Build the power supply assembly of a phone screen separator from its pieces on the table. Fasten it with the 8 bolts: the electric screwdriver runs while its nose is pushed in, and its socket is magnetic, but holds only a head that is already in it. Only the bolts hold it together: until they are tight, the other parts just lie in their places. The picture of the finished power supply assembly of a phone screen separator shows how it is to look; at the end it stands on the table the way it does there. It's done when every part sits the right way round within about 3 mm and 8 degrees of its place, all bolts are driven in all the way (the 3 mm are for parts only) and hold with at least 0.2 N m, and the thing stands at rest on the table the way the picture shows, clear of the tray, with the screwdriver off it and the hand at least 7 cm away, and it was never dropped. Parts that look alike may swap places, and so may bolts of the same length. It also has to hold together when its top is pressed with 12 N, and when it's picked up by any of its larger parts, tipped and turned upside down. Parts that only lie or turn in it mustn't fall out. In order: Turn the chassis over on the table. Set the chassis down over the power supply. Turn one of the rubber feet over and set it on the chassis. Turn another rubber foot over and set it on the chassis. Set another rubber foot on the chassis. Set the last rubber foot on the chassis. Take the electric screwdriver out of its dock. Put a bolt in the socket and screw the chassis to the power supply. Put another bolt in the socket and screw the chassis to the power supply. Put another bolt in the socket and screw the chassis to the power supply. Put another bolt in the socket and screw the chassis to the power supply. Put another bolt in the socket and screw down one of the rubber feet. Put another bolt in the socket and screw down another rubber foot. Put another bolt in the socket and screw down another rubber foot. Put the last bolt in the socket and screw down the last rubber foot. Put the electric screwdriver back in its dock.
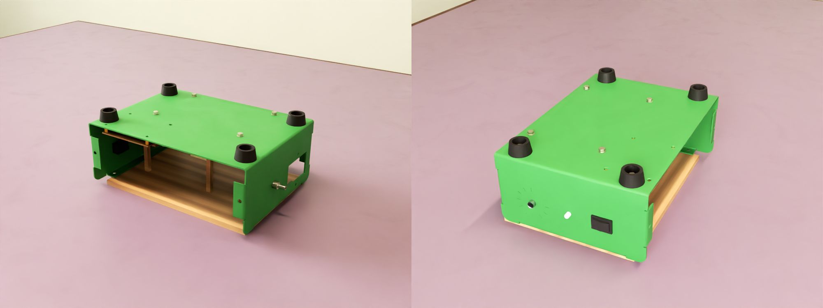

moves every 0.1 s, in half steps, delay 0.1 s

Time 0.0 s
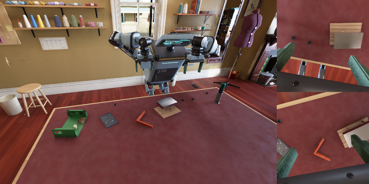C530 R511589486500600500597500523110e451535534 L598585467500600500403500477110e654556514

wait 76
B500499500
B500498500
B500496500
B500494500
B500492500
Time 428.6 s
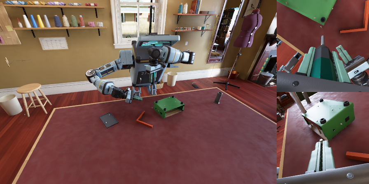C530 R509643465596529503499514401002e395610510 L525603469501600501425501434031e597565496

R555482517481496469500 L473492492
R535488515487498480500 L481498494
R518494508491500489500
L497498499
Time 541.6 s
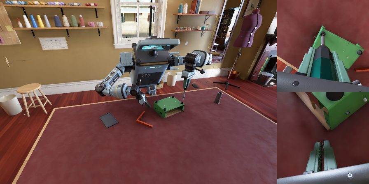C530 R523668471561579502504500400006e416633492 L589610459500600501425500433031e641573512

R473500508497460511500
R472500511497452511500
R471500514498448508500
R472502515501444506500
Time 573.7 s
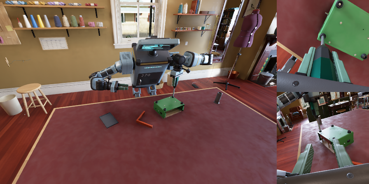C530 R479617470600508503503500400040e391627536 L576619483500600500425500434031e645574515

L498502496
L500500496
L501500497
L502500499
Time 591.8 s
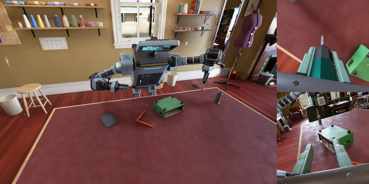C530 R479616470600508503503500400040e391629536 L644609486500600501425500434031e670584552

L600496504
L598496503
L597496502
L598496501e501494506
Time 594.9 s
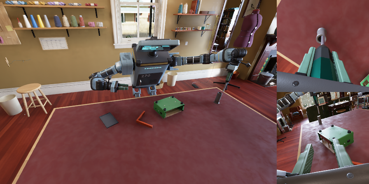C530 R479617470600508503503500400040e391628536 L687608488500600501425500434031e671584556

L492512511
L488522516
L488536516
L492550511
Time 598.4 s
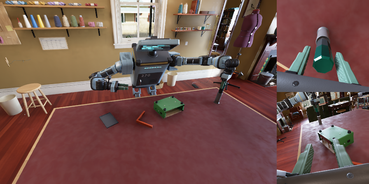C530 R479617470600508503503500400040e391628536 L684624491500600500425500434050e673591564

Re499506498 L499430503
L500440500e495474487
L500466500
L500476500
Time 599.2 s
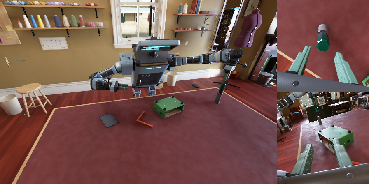C530 R479617470600508503503500400040e391628536 L684611492500600501425500434050e672586561

hold
hold
hold
hold
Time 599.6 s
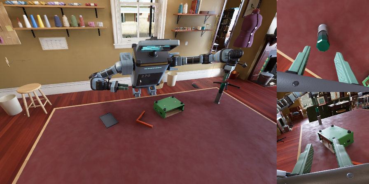C530 R479617470600508503503500400040e391628536 L684611492500600501425500434050e672586561

hold
hold
hold
hold
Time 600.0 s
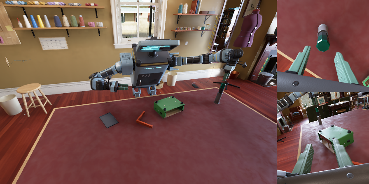C530 R479617470600508503503500400040e391628536 L684611492500600501425500434050e672586561

done
